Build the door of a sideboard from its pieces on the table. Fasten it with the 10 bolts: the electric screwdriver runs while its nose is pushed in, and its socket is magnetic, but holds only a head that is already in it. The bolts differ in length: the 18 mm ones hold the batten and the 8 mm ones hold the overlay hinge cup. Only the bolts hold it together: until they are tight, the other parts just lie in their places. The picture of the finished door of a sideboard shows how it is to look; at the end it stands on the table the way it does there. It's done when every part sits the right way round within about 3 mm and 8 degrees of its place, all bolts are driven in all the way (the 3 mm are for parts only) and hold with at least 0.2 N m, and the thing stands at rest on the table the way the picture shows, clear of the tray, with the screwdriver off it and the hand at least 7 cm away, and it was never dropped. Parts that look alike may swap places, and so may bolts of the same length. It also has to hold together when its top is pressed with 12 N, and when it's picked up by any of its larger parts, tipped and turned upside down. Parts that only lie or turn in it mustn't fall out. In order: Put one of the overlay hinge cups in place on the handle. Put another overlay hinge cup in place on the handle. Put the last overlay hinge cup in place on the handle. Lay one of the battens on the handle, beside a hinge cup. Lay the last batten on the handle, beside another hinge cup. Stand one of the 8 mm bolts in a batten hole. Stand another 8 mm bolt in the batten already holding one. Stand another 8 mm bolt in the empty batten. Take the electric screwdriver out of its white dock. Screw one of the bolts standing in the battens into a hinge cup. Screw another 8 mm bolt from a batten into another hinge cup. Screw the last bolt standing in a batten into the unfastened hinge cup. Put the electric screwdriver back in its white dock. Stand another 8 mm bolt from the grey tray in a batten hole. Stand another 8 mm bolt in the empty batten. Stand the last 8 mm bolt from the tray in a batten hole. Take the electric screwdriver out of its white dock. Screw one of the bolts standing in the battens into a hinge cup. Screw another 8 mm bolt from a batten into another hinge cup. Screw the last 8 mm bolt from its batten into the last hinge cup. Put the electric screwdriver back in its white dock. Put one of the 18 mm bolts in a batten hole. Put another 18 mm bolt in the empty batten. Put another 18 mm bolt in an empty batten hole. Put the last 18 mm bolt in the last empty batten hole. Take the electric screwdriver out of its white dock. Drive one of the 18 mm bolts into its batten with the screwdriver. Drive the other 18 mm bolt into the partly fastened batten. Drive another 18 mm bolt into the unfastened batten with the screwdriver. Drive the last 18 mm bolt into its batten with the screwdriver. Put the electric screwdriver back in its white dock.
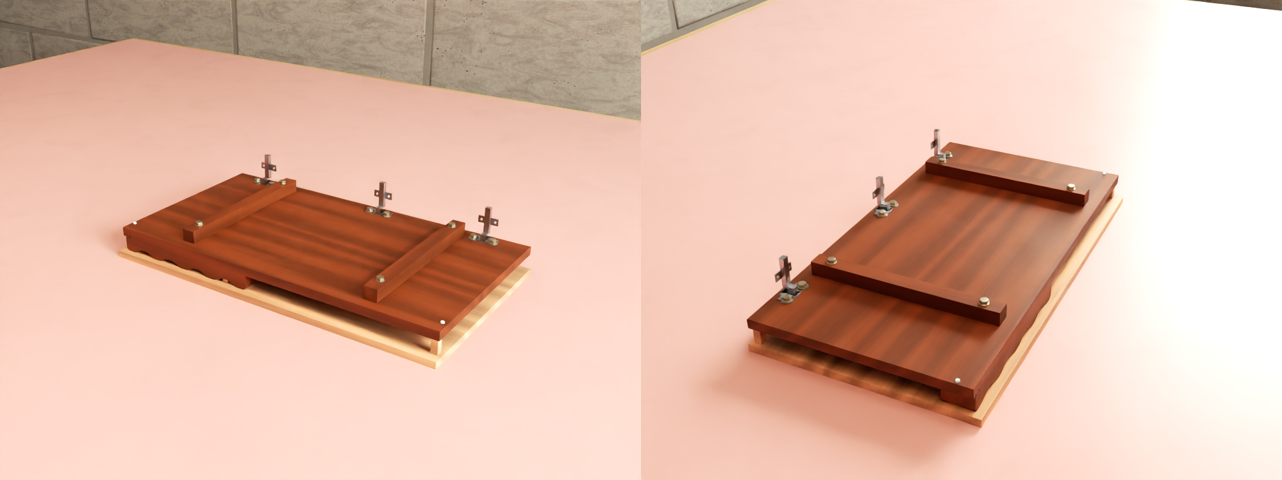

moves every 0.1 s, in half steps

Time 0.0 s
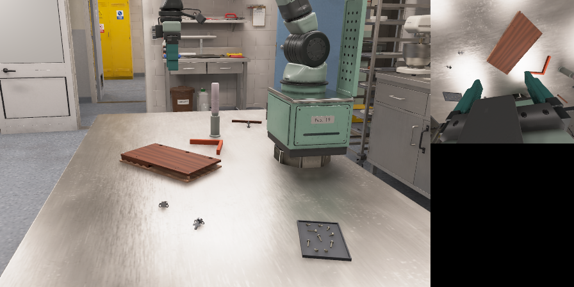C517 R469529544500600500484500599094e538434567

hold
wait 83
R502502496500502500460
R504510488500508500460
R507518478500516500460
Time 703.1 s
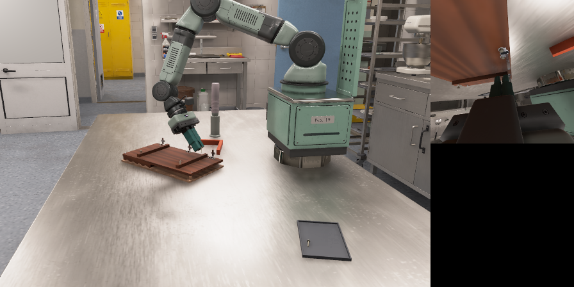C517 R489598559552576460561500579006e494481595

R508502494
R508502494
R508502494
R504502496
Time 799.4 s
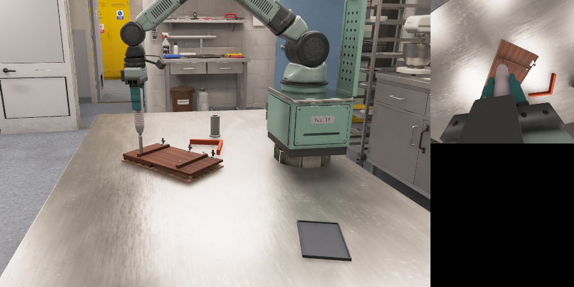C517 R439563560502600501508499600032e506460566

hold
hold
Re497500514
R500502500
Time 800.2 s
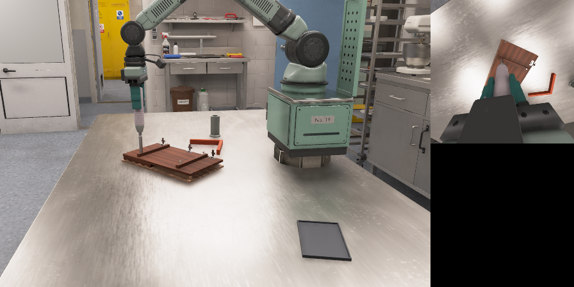C517 R439563560502600501508499600032e506460568

R500508500
hold
R498506500
hold
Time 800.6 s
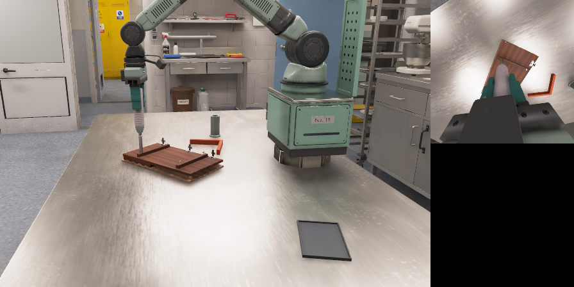C517 R439563560502600501507499600032e506460568

R500504498
hold
R502504500
hold
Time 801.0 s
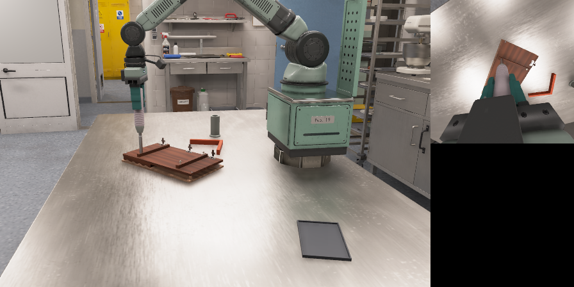C517 R439563560501600501508499600032e506460568

hold
R498504500
hold
hold
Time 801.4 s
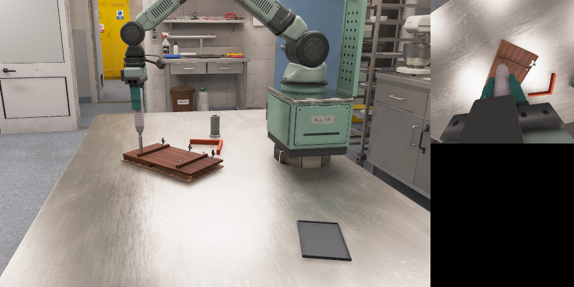C517 R439563560502600501508499600032e506460568

hold
R500504498
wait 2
R500504500
hold
R502500502498500502500
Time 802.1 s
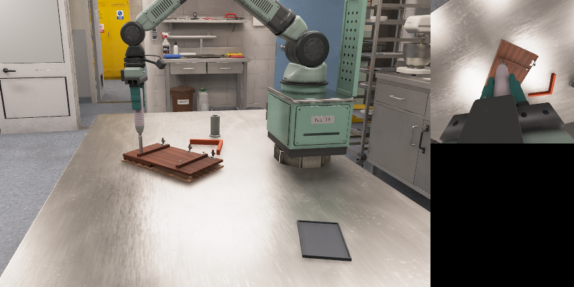C517 R439563560502600501508499600032e506460568

R506500498502500506500
R512500494504500508500
R519502487510500512500
R525502483513500519500
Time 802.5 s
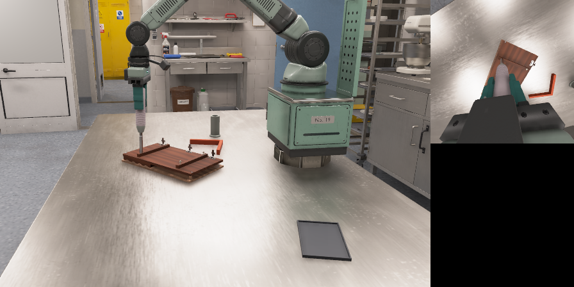C517 R441563559496600504508497600032e509456565

R529506477517500521500
R529506477517500521500
R529510477517500521500
R529510477515500521500
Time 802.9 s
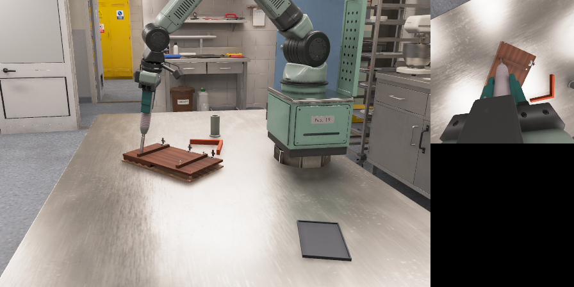C517 R447564554480597517509485598032e518452553

R527508481513500519500
R523508483511500514500
R514504489506500508500
R508498492502500504500
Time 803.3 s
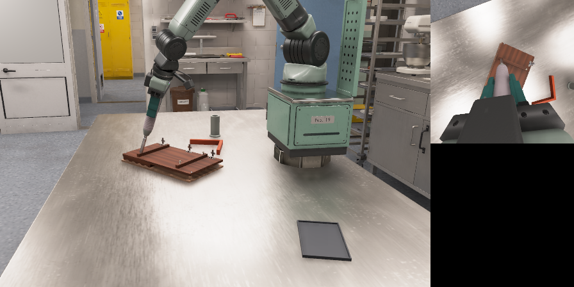C517 R451566551469592525512478597032e526452540

R504494496
R502492500
hold
hold
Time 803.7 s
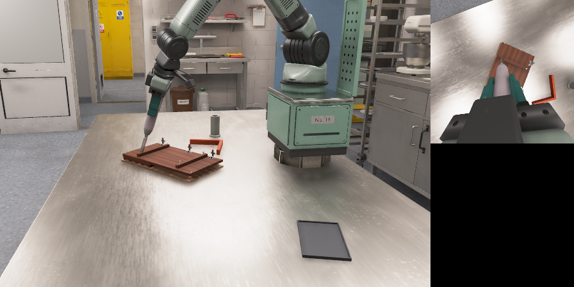C517 R452565551469592524512478597032e526451541

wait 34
R498494500
R494488502500500498500
R488480506496500492500
R482474511490500488500
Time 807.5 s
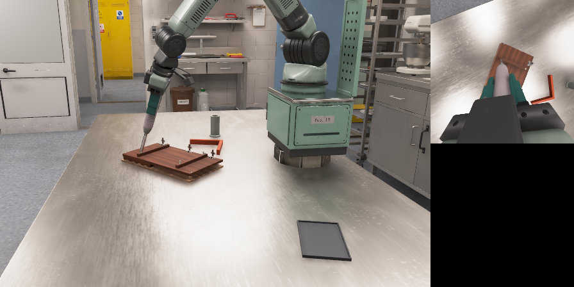C517 R451563551471593524511479597032e525451543

R496472502487500483500
R527480481485498483500
R554486456485498483500
R570488443485500479500
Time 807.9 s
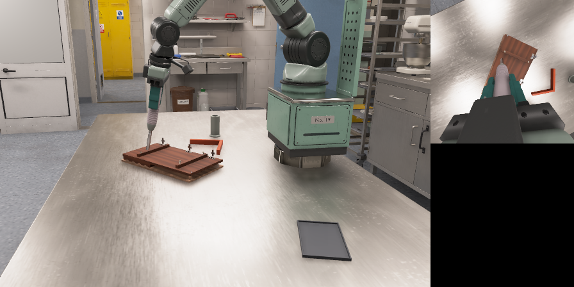C517 R455559548482597514508488599032e525447552

R572486439485500477500
R566488444485500479500
R556492454487500483500
R545496462489502486500
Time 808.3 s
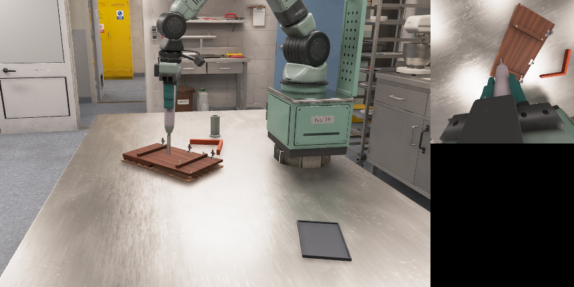C517 R468557537496600503507497600032e528443555

R531500475492502490500
R512506488
R502506498
hold
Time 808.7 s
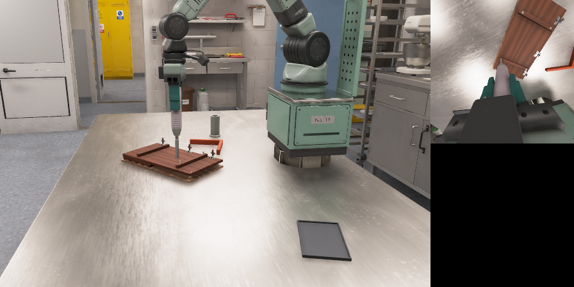C517 R472558533501600500508500600032e528444555

hold
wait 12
R502500500
R506502500
R508504500
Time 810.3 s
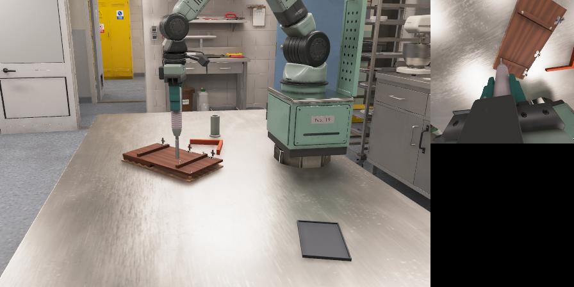C517 R473558534501600500508500600032e528444555

R508504500
R508506500
R506504500
R504502500
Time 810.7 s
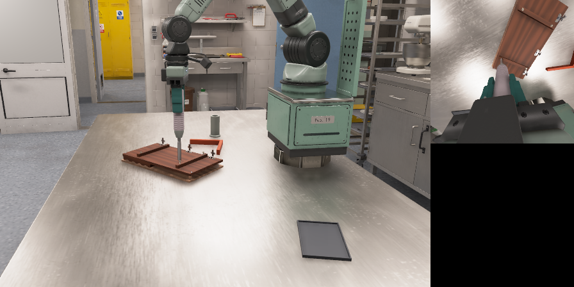C517 R474560534501600500508500600032e528443555

R500500500
R500502500
hold
R500500500
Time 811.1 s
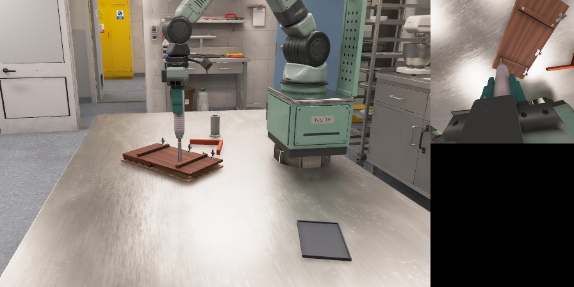C517 R474560534501600500508500600032e528444555

R500498500
hold
hold
hold
